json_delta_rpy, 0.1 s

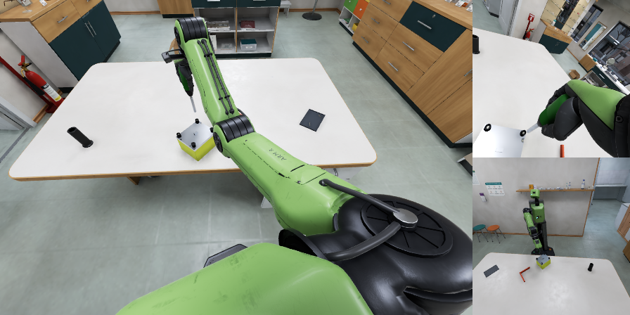R 730 -81 1052, 0 -2 -100, 98 19 0, 28, tips 15 24 124, 24 68 125, 5 65 125, -10 43 56. Base. Head -22 56. Camera 117 -27 1435, 52 -21 -83, -38 -93 0

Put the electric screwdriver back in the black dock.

{"arm": {"position": {"x": -2.2, "y": 0.0, "z": 3.4}, "grip": 0.13}}
